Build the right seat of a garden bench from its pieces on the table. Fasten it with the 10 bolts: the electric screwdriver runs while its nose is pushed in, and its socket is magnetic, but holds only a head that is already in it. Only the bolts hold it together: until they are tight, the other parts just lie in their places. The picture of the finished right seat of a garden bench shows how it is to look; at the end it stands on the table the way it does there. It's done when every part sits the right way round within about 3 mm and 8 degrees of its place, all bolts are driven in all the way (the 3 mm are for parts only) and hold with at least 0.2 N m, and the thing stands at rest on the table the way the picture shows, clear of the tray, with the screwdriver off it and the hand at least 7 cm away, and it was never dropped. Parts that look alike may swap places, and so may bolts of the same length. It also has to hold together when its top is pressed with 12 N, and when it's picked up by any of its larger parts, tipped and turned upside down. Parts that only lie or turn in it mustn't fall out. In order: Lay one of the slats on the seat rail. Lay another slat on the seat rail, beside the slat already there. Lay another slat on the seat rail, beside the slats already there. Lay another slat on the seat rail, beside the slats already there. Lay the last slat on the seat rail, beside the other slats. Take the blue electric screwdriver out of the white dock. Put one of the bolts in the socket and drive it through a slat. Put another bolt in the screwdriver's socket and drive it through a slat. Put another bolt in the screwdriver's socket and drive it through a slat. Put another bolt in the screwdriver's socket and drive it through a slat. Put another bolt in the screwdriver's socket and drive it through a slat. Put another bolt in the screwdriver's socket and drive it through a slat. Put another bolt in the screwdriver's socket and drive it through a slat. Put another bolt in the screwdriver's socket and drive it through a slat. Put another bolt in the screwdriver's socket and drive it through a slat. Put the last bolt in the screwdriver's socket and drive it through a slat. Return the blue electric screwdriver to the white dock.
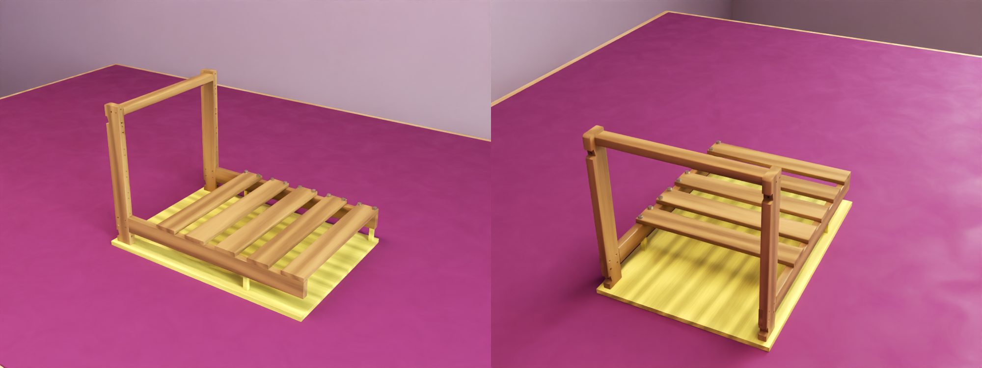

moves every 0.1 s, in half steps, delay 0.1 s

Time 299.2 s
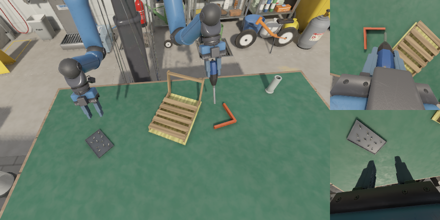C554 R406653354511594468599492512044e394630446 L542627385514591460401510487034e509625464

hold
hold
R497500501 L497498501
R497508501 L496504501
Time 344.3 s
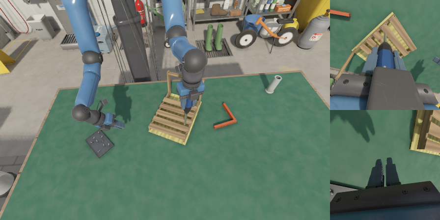C554 R427688359549585517587450500011e394628429 L513643355497600500404497474034e504607432

R478500484468448502500 L513512494
R480500485470448502500 L502512501
R479500487472446503500
R480500485472446503500
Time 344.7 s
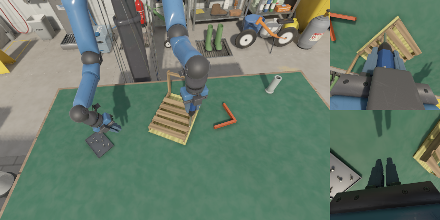C554 R422688355542590514578457545011e394627426 L516646353500600502403501474034e505604429

R480498483473446504500
R480498483473444504500
R480500483475444504500
R480502485477444505500
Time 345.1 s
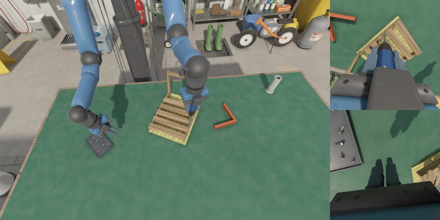C554 R418688351534593512551471581011e394626425 L516646353500600502403500474034e505604429

R482502485479444506500
R480500485479444506500
R478500484479444506500
R476500483481442506500
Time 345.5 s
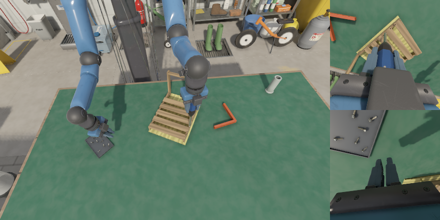C554 R413689347526596509513488598011e395625422 L516646353500600502403500474034e505604429

R476500483482442509500
R477498482484442509500
R479498482487442508500
R477500482487440508500
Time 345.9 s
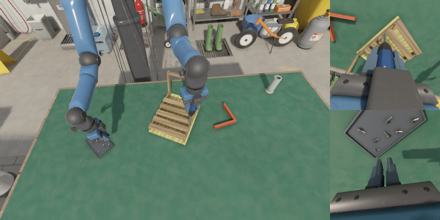C554 R408689343517598506469500595011e395624420 L516646353500600502403500474034e505604429

R475500481487440508500
R473498480489440509500
R474498478490442509500
R474500478492442510500
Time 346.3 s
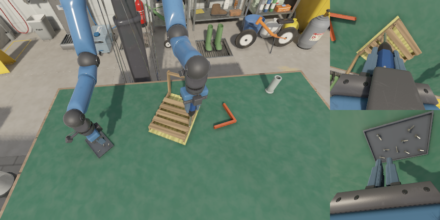C554 R403689339509600503430504571011e395623417 L516646353500600502403500474034e505604429

R473502480494442511500
R477508482495454509500
R484518486496472505500
R489524494499486502500
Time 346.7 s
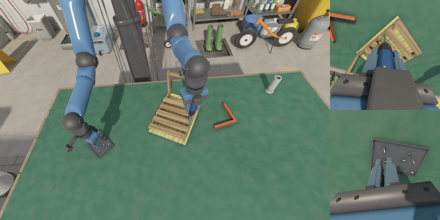C554 R397691334502600501408501540011e394620414 L516646353500600502403500474034e505604429

R496524499
R499516502
hold
R499500502
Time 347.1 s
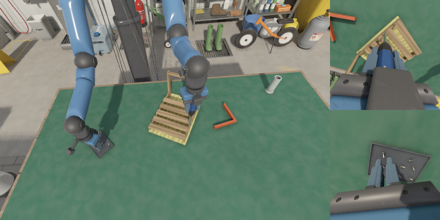C554 R397695334501600501407501536011e394619412 L516646353500600502403500474034e505604429

hold
hold
hold
hold
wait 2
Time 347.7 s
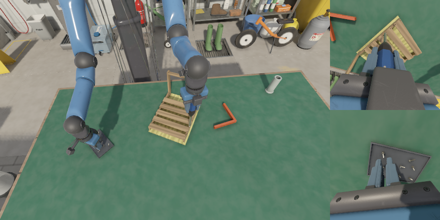C554 R397695334501600501407501537011e394619412 L516646353500600502403500474034e505604429

hold
hold
hold
hold
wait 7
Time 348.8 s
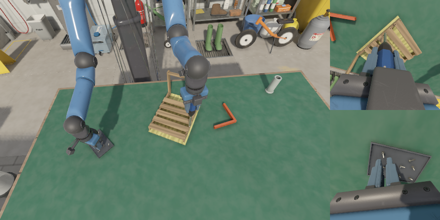C554 R397695334501600501407501537011e394619412 L516646353500600502403500474034e505604429

hold
hold
hold
hold
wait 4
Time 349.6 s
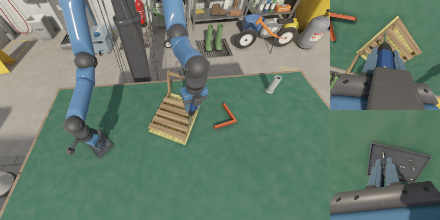C554 R397695334501600501407501537011e394619412 L516646353500600502403500474034e505604429

hold
hold
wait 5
R500500500499500502503
R500504500499502502500 L497500501
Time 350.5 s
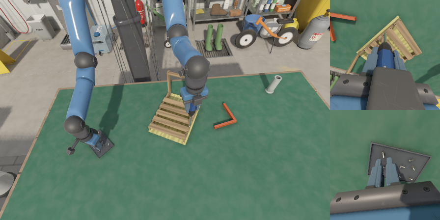C554 R397695334501600501407501537011e394619412 L516646353500600502403500474034e505604429

R501512498500506500500 L493506502
R501518498498506499497 L493510502
R500520500498506499500 L497508501
R500518500500504500500 L499506502
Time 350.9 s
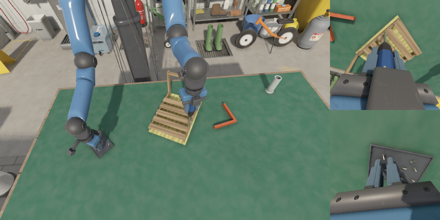C554 R397698333501600500408500539014e394619411 L515647353500600502403500474034e504605430

R500514500 L499504502
R502510501 L500502500
hold
hold
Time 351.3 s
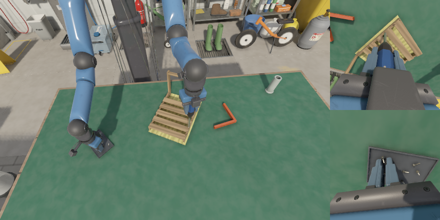C554 R397701334500600500409500541011e394618410 L515649354500600502403501474034e504605430

R500500500500500500497
R500500500500500500507
hold
hold
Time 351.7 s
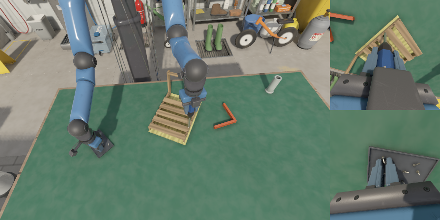C554 R397701333500600500409500541010e394618410 L515649353500600503403501474034e504605430

R500500500500500500497
R500500500500500500497
hold
hold
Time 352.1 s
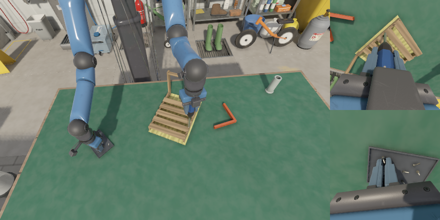C554 R397701333500600500409500541007e394618410 L515649354500600502403500474034e504605430

hold
R500494500
R502486501
R503478499
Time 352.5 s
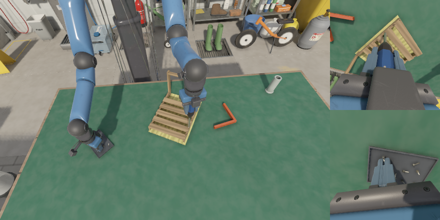C554 R397700333500600500409500541002e394618410 L515649353500600503403501474034e504605430

R502476501
R500482500
R499492502
hold
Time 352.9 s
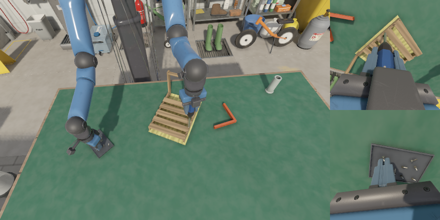C554 R397696333500600500409500541002e395619412 L515649354500600502403500474034e504605430

hold
R500500500
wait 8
L500494500
L500486500
hold
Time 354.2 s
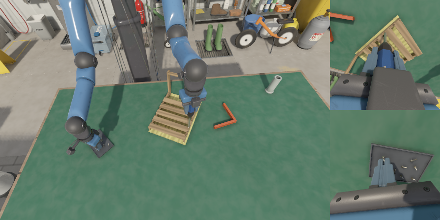C554 R397696333500600500409500541002e394619412 L515649354500600502403500474034e504605430

hold
L500498500
L500502500
L498506499
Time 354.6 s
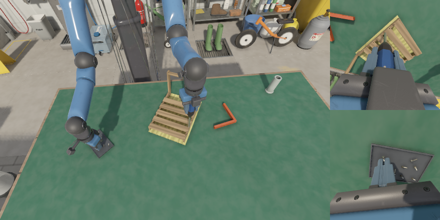C554 R397696333500600500409500541002e394619412 L515648353500600502403500474034e504605430

L498506499
hold
L499500502
hold
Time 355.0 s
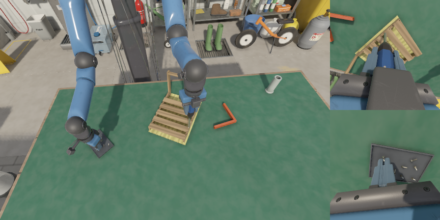C554 R397696333500600500409500541002e394619412 L515649353500600503403501474034e504605429

hold
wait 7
L500496500
L500488500
L500480500
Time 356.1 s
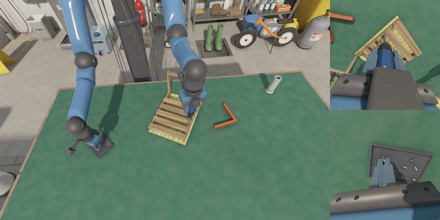C554 R397696333500600500409500541002e394619412 L515649353500600502403501474034e504605430

L501476498
L500480500
hold
hold
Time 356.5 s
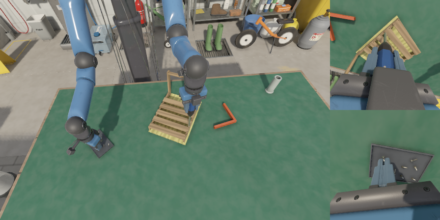C554 R397696333500600500409500541002e394619412 L515645353500600502403500474034e504604429

hold
hold
hold
hold
hold
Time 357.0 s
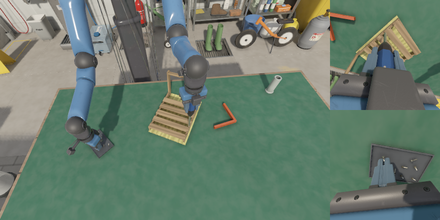C554 R397696333500600500409500541002e394619412 L515645353500600502403500474034e504604429

hold
hold
hold
hold
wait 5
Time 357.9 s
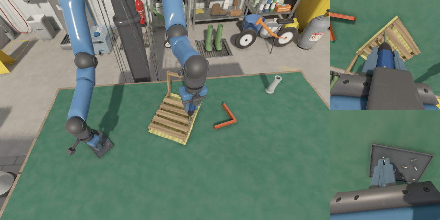C554 R397696333500600500409500541002e394619412 L515645353500600502403500474034e504604429

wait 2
L500498500
L499506502
L499512502
L499512502
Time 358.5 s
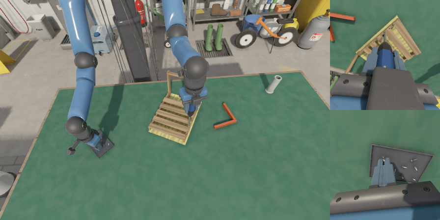C554 R397696333500600500409500541002e394619412 L515646353500600502403500474034e504604429

L499508502
L499508504
L497506501
hold
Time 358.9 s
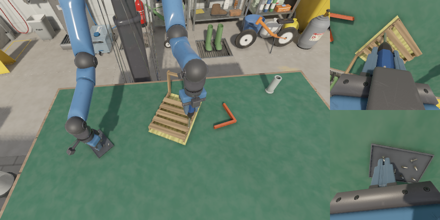C554 R397696333500600500409500541002e394619412 L515649353500600502403500474034e504605430

hold
hold
hold
hold
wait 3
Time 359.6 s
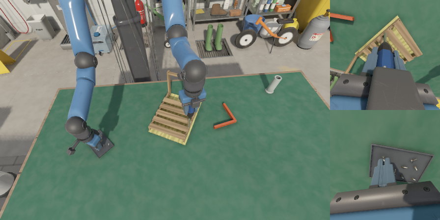C554 R397696333500600500409500541002e394619412 L515649353500600503403501474034e504605430

hold
hold
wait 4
R500492500 L499500502
R500484500 L501502503
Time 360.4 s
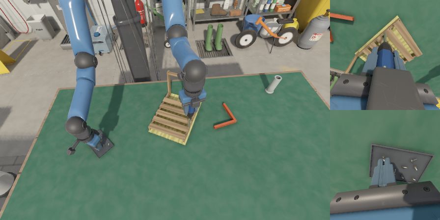C554 R397696333500600500409500541002e394619412 L515649353500600503403501474034e504605430

R509482503501510498500 L501506503
R523486508501522496500 L499506502
R536490512504536495500 L499506502
R547494512504550493500 L500510500
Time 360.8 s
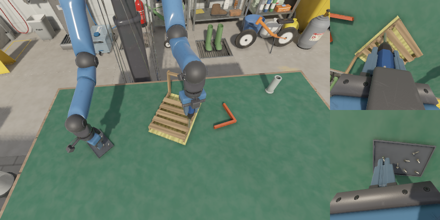C554 R401693334502600501414501552002e395620413 L515651353500600502403501474034e504605430

R551494513505556491500 L500512500
R550494515507558492500 L500510500
R547496512509560492500
R547498512511560491500
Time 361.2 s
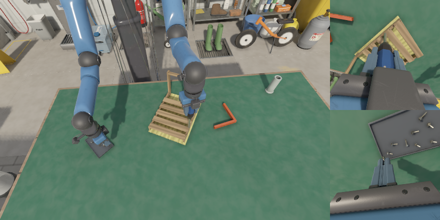C554 R411691338509600503444502583002e398621414 L515651353500600502403501474034e504605430

R545496509511560491500
R542496508511560493500 L500508500
R541494510513560494500
R541494510515558492500
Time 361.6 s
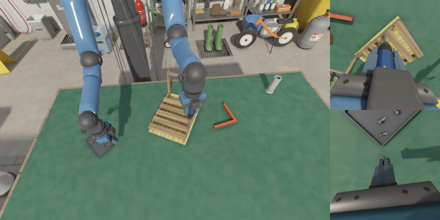C554 R421691340516598506487496599002e400621414 L515652353500600503403501474034e504605430

R539494509515558492500 L499510502
R539494509517560493500
R537496508519558494500
R535494508518558496500
